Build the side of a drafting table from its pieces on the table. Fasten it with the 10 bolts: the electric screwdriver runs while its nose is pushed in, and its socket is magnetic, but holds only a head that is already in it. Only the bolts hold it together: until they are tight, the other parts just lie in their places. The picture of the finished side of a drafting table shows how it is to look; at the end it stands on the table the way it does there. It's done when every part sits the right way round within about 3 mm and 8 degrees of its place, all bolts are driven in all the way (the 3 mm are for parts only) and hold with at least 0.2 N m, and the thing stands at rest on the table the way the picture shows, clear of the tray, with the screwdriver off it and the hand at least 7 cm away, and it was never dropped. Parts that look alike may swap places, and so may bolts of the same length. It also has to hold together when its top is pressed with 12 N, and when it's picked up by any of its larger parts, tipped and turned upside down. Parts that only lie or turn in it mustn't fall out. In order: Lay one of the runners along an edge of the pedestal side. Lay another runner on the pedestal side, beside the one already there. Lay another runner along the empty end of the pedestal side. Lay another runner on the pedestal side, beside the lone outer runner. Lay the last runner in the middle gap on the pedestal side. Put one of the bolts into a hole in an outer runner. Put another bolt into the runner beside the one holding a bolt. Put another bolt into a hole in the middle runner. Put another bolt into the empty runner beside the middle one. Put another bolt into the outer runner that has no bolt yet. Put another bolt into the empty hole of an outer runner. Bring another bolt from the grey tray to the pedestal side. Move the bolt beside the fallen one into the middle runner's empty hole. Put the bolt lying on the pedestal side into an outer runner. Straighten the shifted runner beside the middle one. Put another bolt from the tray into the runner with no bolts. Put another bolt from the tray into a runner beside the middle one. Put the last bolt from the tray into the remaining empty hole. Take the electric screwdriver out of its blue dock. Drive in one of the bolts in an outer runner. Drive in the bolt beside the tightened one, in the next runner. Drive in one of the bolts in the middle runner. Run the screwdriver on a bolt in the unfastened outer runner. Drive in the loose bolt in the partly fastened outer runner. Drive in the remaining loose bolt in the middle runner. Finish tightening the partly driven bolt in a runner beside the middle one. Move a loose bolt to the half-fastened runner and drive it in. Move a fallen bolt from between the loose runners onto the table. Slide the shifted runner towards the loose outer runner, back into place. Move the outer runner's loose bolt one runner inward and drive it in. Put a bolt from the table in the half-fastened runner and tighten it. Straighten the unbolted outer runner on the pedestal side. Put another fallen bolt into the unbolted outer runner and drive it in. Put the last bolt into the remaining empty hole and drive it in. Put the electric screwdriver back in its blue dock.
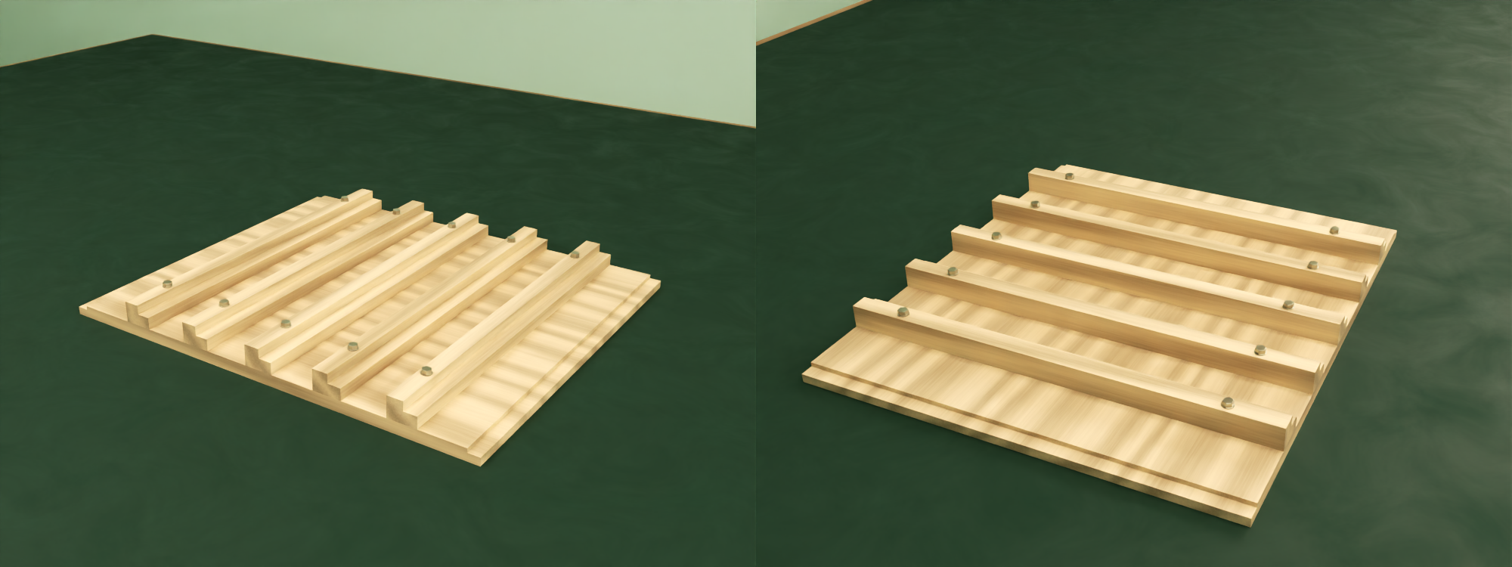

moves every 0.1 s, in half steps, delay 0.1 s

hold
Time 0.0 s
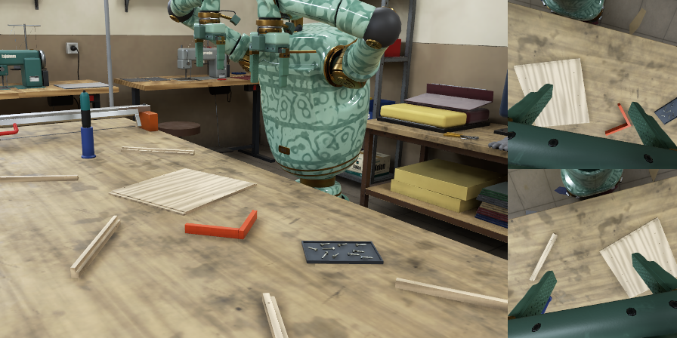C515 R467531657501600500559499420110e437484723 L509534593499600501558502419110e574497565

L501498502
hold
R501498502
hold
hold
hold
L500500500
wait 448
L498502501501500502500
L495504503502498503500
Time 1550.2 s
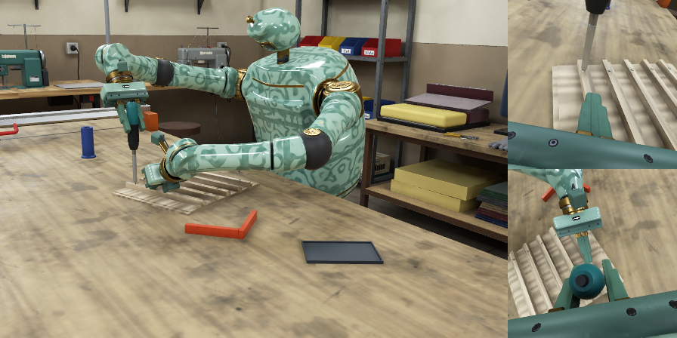C515 R425566581535580450419499442030e425536677 L436600575448551568580502559000e535566544

R500506500
R500508500
hold
hold
hold
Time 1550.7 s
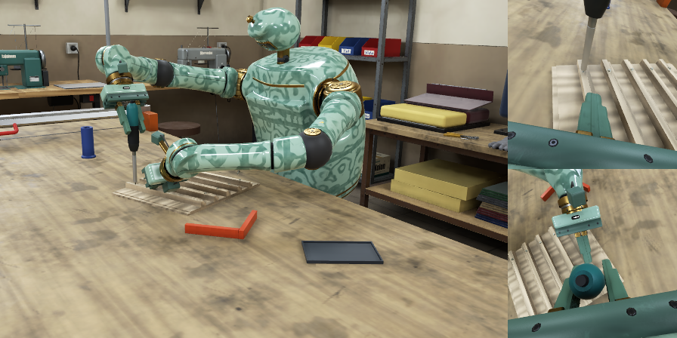C515 R425567581534580450419499442030e424536678 L436600576448552568580503559000e535566544

R500506500
R500508500
hold
hold
hold
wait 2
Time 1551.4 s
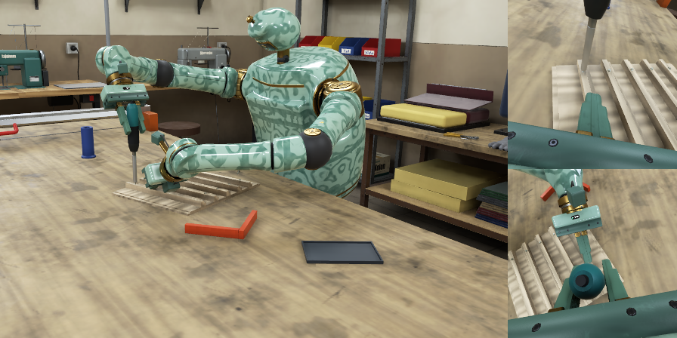C515 R425567581534579450419499442030e424536678 L436600576448552568580503559000e535566544

hold
hold
R499508498
hold
hold
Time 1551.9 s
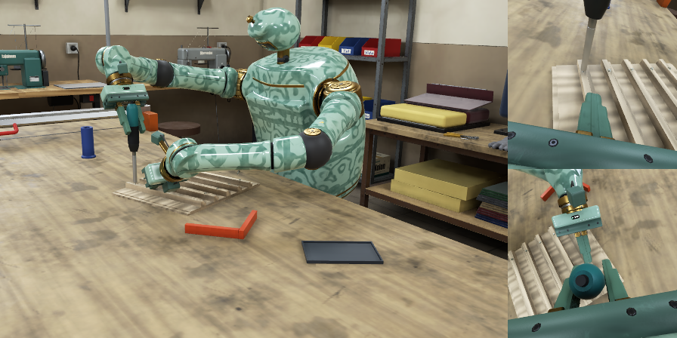C515 R425567581535579450419499442030e424537678 L436600576448552568580503559000e535566544

hold
hold
hold
R500506500
hold
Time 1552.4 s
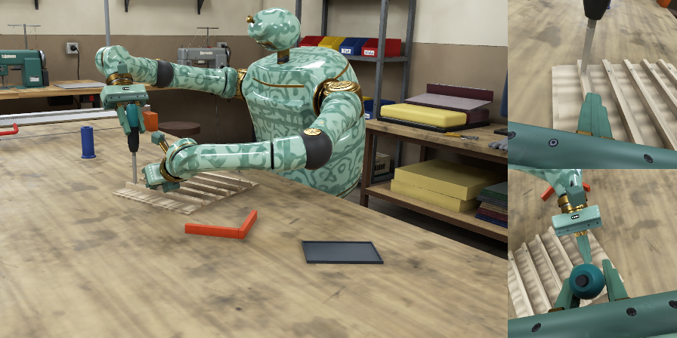C515 R425567581535579450419499442030e424537678 L436600576448552568580503559000e535566544

hold
hold
hold
hold
hold
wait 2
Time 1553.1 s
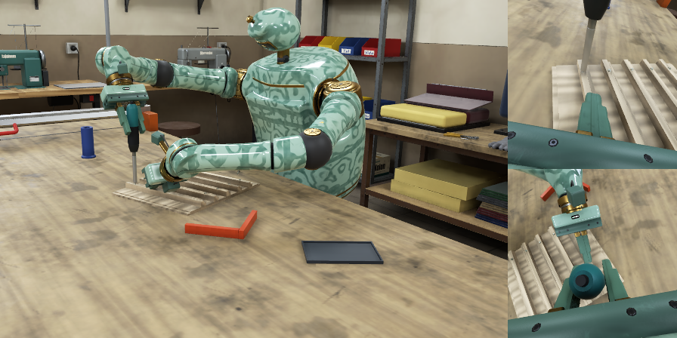C515 R425567581535579450419499442030e424537678 L436600576448552568580503560000e535566544

hold
hold
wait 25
R500508500
hold
hold
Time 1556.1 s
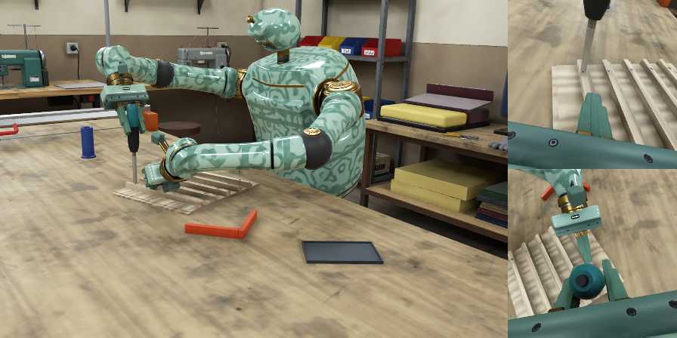C515 R425567581534579450419499442030e424537678 L436600576448552568580503559000e535566544

hold
hold
hold
hold
hold
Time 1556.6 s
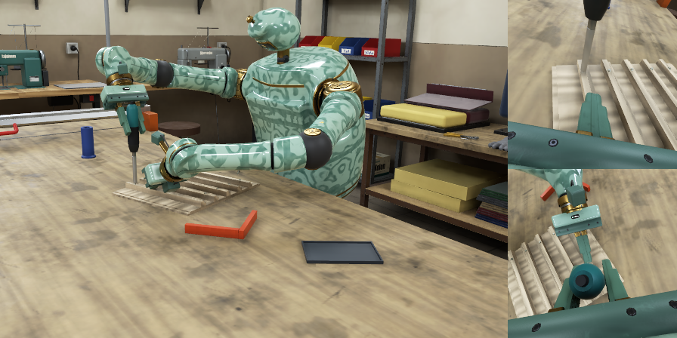C515 R425567581535579450419499442030e424537678 L436600576448552568580503559000e535566544

R499508498
hold
R500508500503500501500
hold
hold
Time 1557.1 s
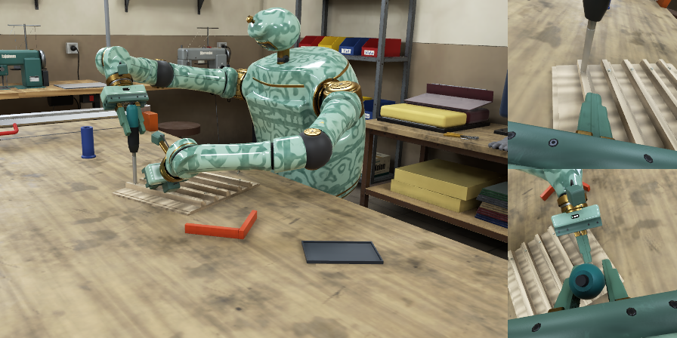C515 R425568581534580450419499442030e424537678 L436600576448552568580503559000e535566544

hold
hold
hold
R500508500
hold
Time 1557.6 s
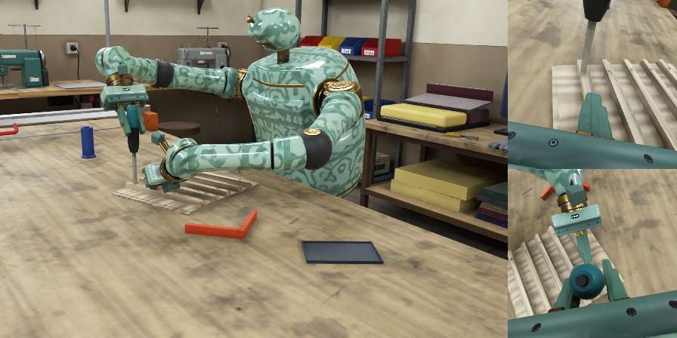C515 R425568581534579450419499442030e424537678 L436600576448552568580503559000e535566544

hold
hold
R500508500
hold
hold
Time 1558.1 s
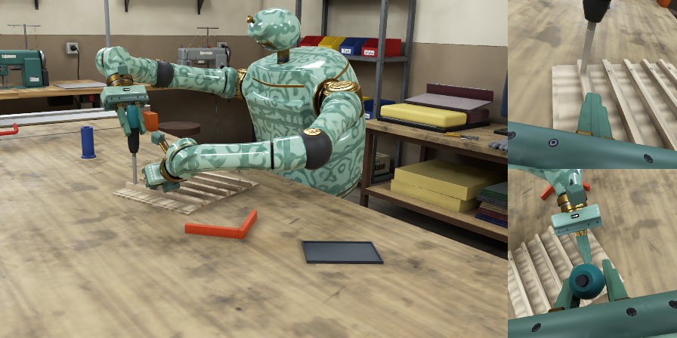C515 R425568581534580450419499442030e424537678 L436600576448552568580503559000e535566544

hold
hold
R500508500
hold
hold
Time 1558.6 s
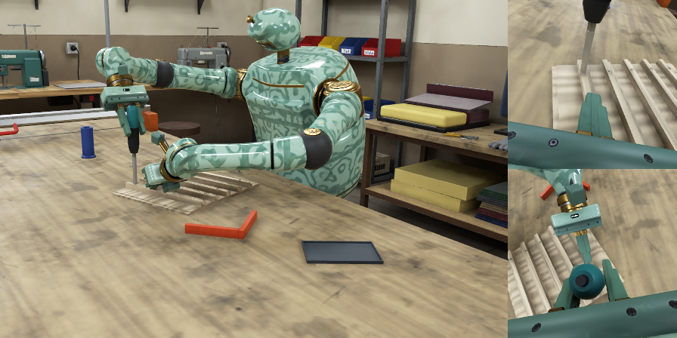C515 R425568581534580450419499442030e424537678 L436600576448552568580503559000e535566544

hold
hold
hold
R500508500
hold
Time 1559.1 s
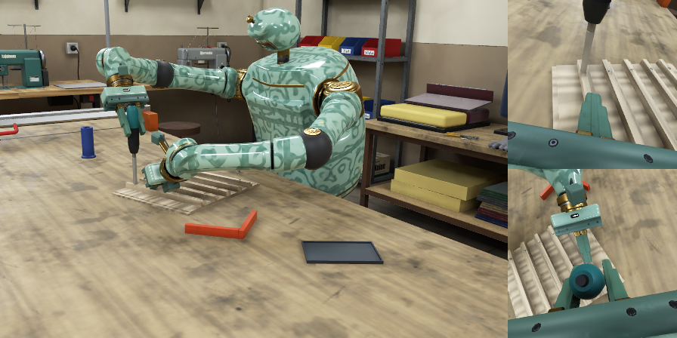C515 R425568581534580450419499442030e424537678 L436600576448552568580503559000e535566544

hold
hold
hold
hold
hold
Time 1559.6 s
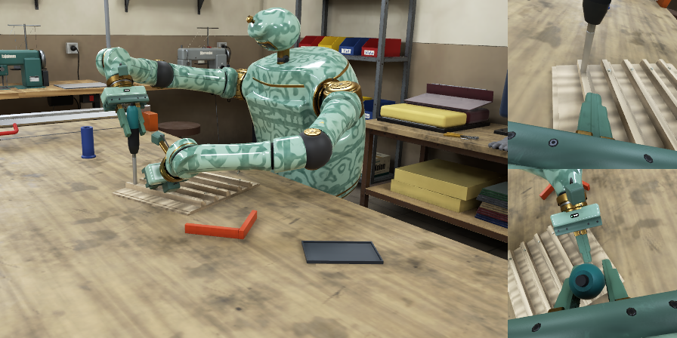C515 R425568581534580450419499442030e424537678 L436600576448552568580503559000e535566544

hold
hold
R498508501
hold
hold
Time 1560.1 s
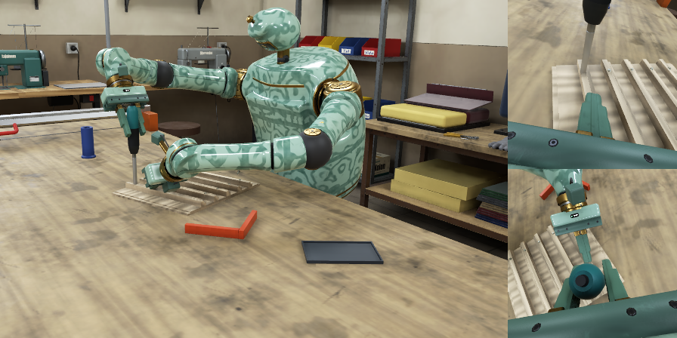C515 R425568581534579450419499442030e424537678 L436600576448552568580503559000e535566544

hold
hold
hold
hold
hold
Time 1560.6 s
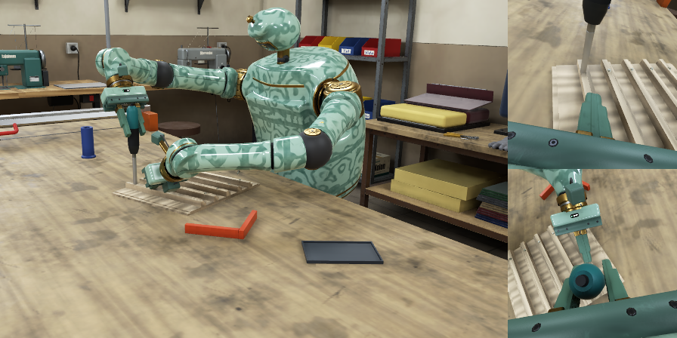C515 R425568581535579450419499442030e424537678 L436600576448552568580503559000e535566544

hold
hold
hold
hold
hold
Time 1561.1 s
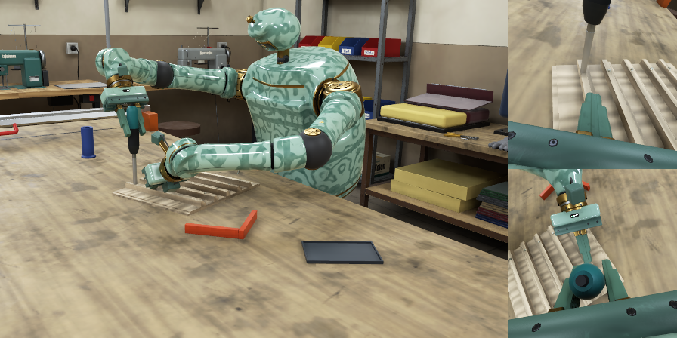C515 R425568581535579450419499442030e424537678 L436600576448552568580503559000e535566544

hold
hold
hold
hold
hold
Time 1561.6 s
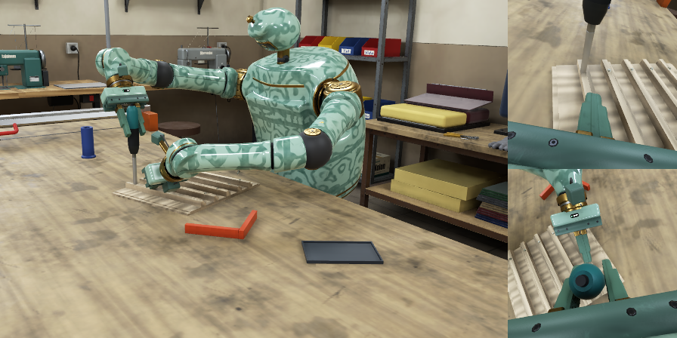C515 R425568581535579450419499442030e424537678 L436600576448552568580503559000e535566544

hold
hold
hold
hold
hold
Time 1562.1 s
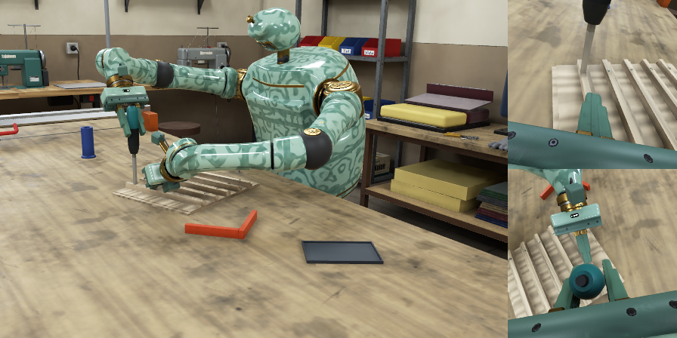C515 R425568581535579450419499442030e424537678 L436600576448552568580503559000e535566544

hold
hold
hold
hold
hold
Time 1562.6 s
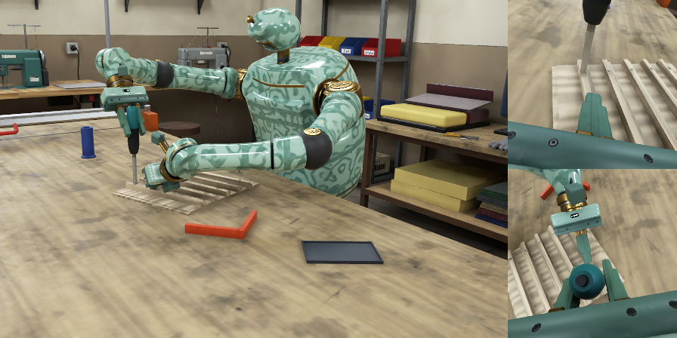C515 R425568581535579450419499442030e424537678 L436600576448552568580503559000e535566544

hold
hold
hold
hold
hold
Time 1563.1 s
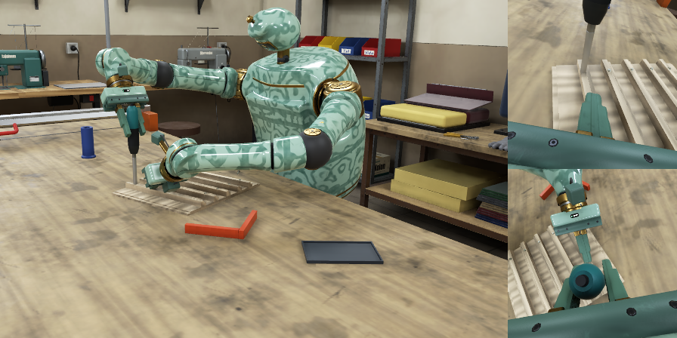C515 R425568581535579450419499442030e424537678 L436600576448552568580503559000e535566544

hold
hold
hold
hold
hold
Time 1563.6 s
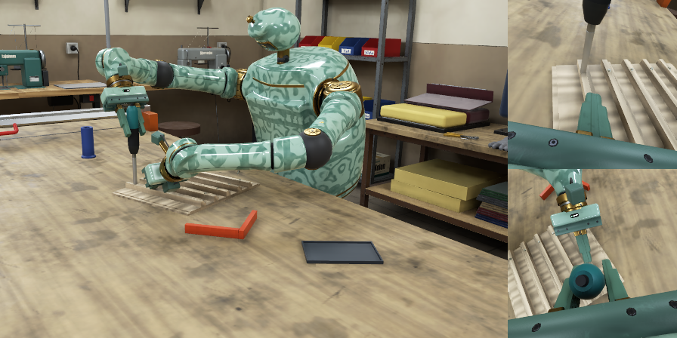C515 R425568581535579450419499442030e424537678 L436600576448552568580503559000e535566544

hold
hold
hold
hold
hold
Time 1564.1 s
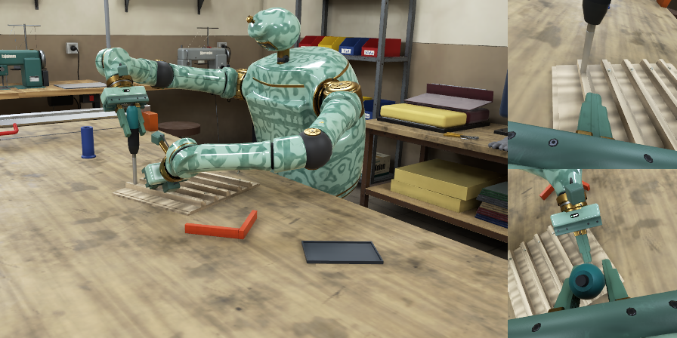C515 R425568581535579450419499442030e424537678 L436600576448552568580503559000e535566544

hold
hold
hold
hold
hold
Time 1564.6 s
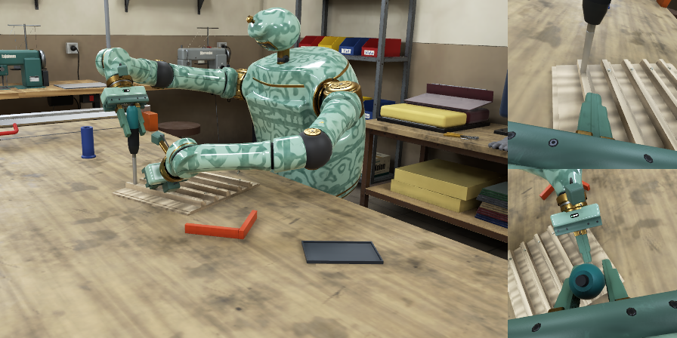C515 R425568581535579450419499442030e424537678 L436600576448552568580503559000e535566544

hold
hold
hold
hold
hold
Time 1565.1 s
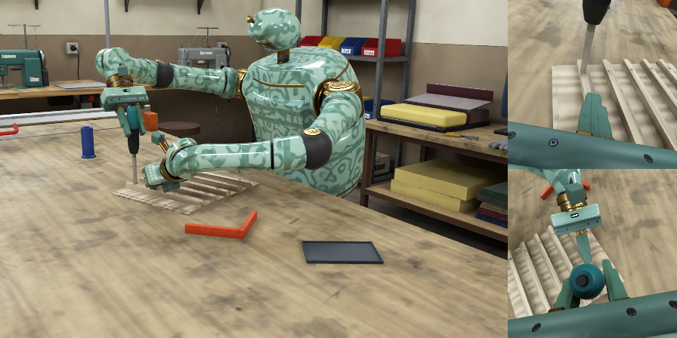C515 R425568581534579450419499442030e424537678 L436600576448552568580503559000e535566544

hold
hold
hold
hold
hold
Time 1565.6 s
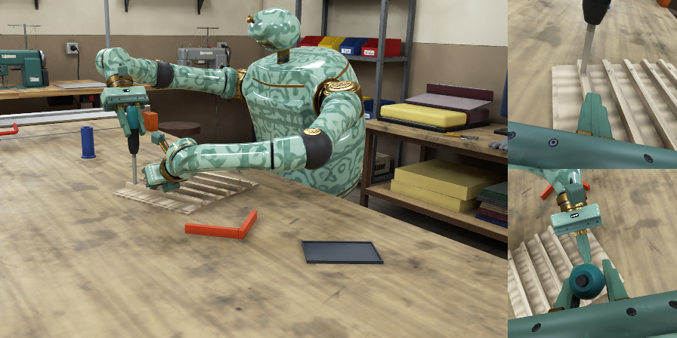C515 R425568581534579450419499442030e424537678 L436600576448552568580503559000e535566544

hold
hold
hold
hold
hold
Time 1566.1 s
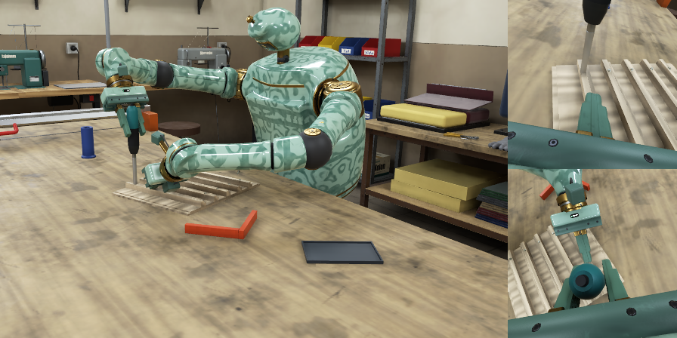C515 R425568581534579450419499442030e424537678 L436600576448552568580503559000e535566544

hold
hold
hold
hold
hold
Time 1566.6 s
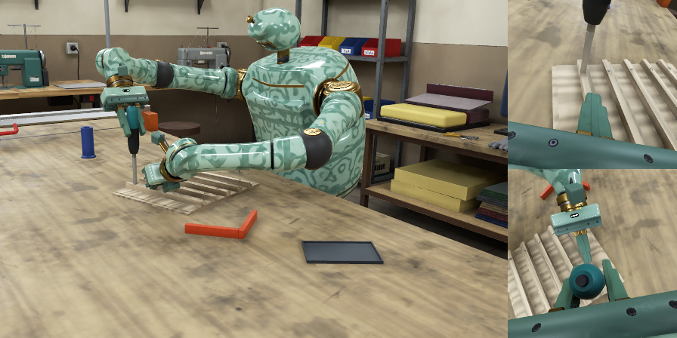C515 R425568581534579450419499442030e424537678 L436600576448552568580503559000e535566544

hold
hold
hold
hold
hold
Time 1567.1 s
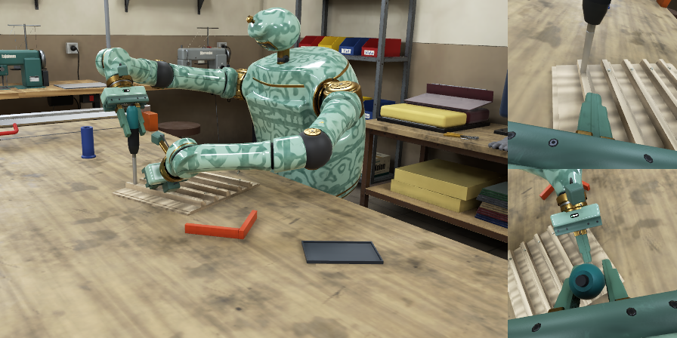C515 R425568581534579450419499442030e424537678 L436600576448552568580503559000e535566544

hold
hold
hold
hold
hold
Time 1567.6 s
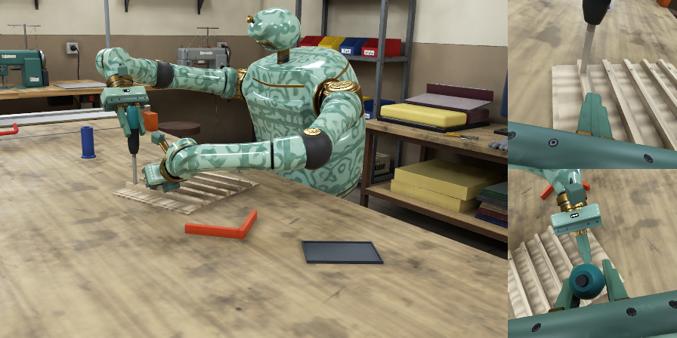C515 R425568581534579450419499442030e424537678 L436600576448552568580503559000e535566544

hold
hold
L501514502
hold
L501516502
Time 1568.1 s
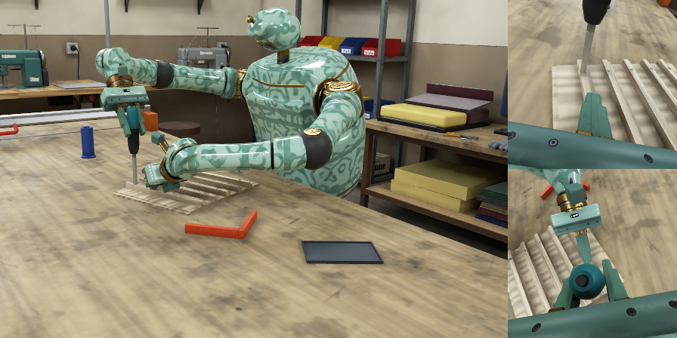C515 R425568581534579450419499442030e424537678 L436600576448552568580503559000e535566544

R500504500 L500518500
R500496500
R500488500 L501518502
R500476500
R500462500
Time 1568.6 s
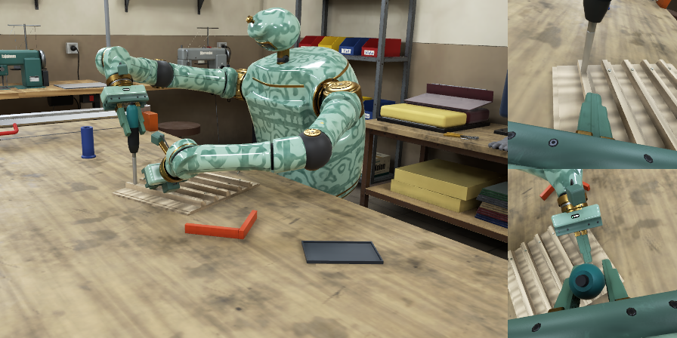C515 R425567580535580451419499442030e424537677 L436600575448551568580503559000e535566544

R500456500 L504514502
R499456498 L501508502
R500460500 L501496502e497484495
R500468500 L501482502
L501458502
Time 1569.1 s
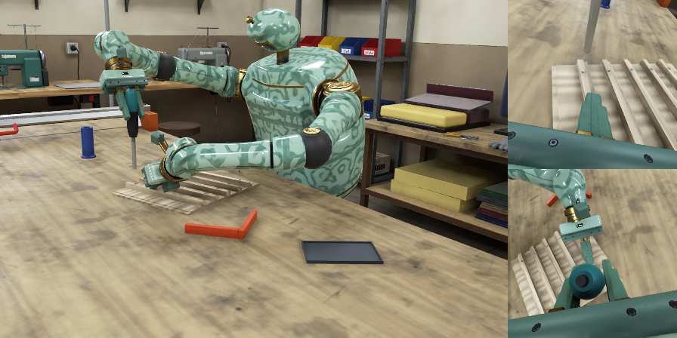C515 R425557580534580451419499442030e427531676 L436600576449552568580502559000e535565544

R501492502 L503442501
L504448502
L501464502
L499482503
L501492502
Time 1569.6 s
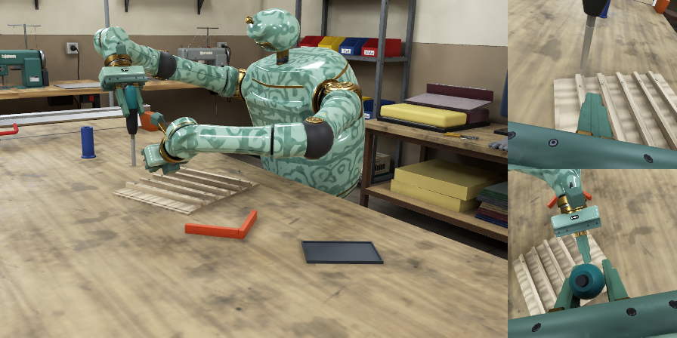C515 R425555580534580451419499442030e427529675 L436589576449553568580502559000e536559543

hold
hold
hold
B497502500
B489510500
B479519500
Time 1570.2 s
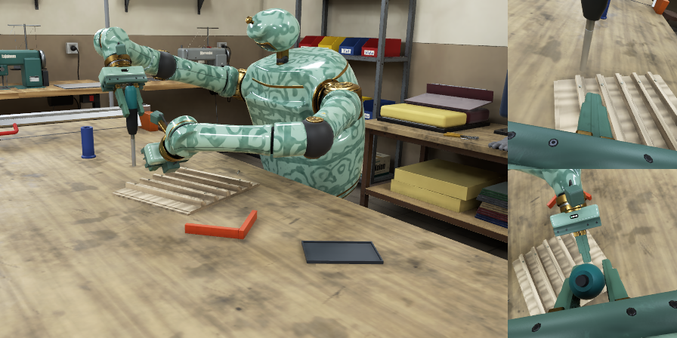C515 R425556580535580451419499442030e428529675 L437588576449553568580502559000e536558543

L507496500 B473526497
B474530492
B481524494
B491509501
hold
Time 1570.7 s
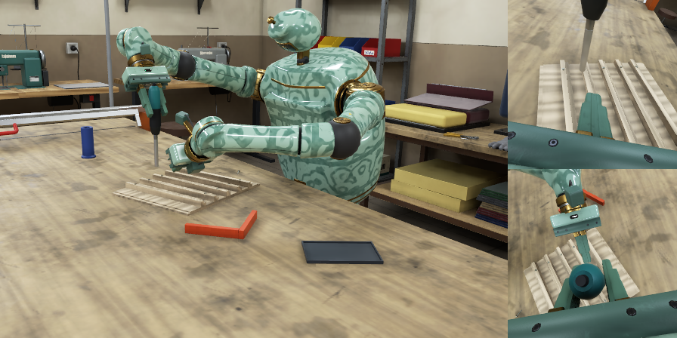C515 R441555579534580451418499442030e443529674 L453588574449553568581502559000e551558541

hold
hold
hold
hold
hold
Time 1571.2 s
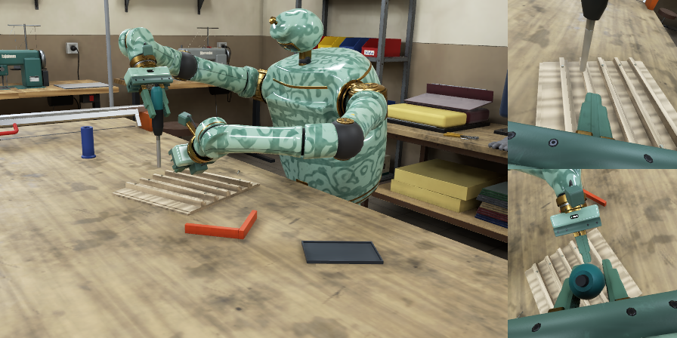C515 R442555578534580451419499442030e444529673 L453588574449553568581502559000e553558541

hold
hold
hold
hold
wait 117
L502498503498500501500
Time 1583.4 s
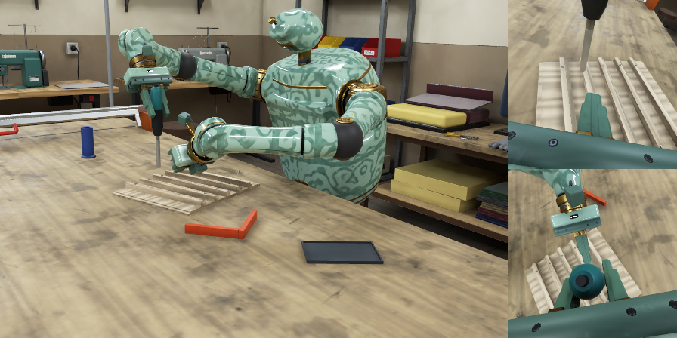C515 R441556579534580451419499442030e444529673 L453589574449553568580502559000e552558541

L508500512493502500500
L516502523484504498500
L526506543470506498500
L536510560458510499514
L544514576449516496506
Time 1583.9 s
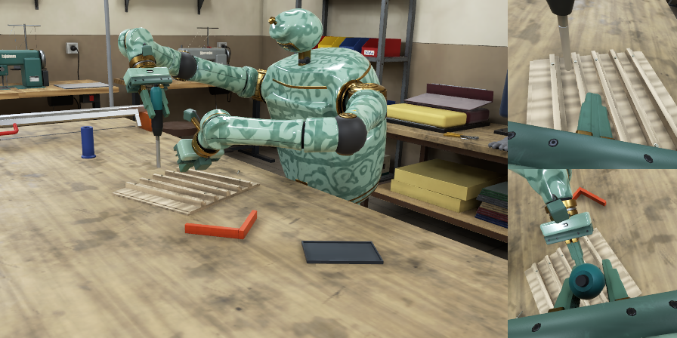C515 R441556579535580451419499442030e444529673 L457590580451563560582511556000e554555540

L550516585445518494506
L552516588444520492500
L552514585443520490505
L551514584443522487500
L551512584446524484500
